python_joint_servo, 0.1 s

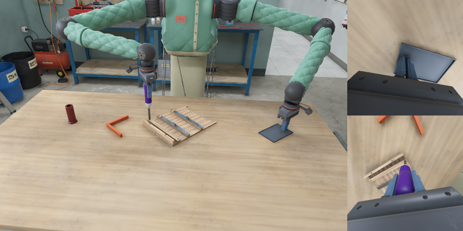R joints 81 48 -91 118 -100 86 -50, 667 -161 175, 0 -1 -100, -87 -50 0, 33. L joints 67 73 -92 103 77 -68 -105, 663 532 16, -1 0 -100, 68 -73 0, 4. Torso joints 707. Base. Camera 1798 81 760, -85 -9 -53, -10 99 0
right.servo_j([1.408, 0.834, -1.594, 2.052, -1.744, 1.497, -0.870])
right.gripper.move(0.033)
left.servo_j([1.169, 1.274, -1.601, 1.798, 1.348, -1.189, -1.825])
left.gripper.move(0.004)
torso.move(0.707)
base.move(0.000, 0.000, 0.000)

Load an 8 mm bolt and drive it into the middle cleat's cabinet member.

right.servo_j([1.404, 0.833, -1.599, 2.050, -1.750, 1.495, -0.870])
right.gripper.move(0.000)
left.servo_j([1.170, 1.274, -1.600, 1.795, 1.349, -1.190, -1.827])
left.gripper.move(0.007)
